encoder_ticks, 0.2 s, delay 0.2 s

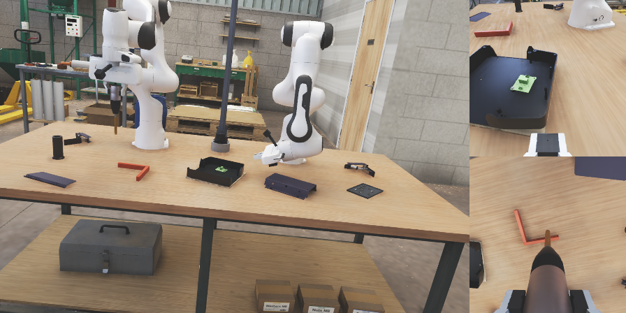R joints 18 -20 -21 139 -8 60 16, 499 -390 329, 0 0 -100, -24 -97 0, 37. L joints 17 17 -12 157 84 74 6, 332 171 86, -17 -92 -34, -98 18 0, 0. Camera 1781 46 527, -95 2 -30, -1 99 10
2253,1825,1813,3625,1959,2731,2232,37,2242,2245,1916,3834,3004,2890,2115,0

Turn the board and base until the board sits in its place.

2253,1824,1813,3625,1959,2732,2232,27,2257,2211,1924,3839,3009,2860,2114,40
